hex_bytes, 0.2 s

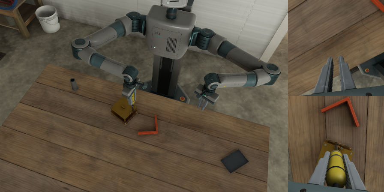R -44 1253 824, 2 100 0, -48 1 -88, 31. L 379 1251 782, 0 100 0, -77 0 64, 14. Base. Camera 1468, 2 82 57, 100 -2 0

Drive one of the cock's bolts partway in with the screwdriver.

800800800800800800FFF800800800800800800E39800800800
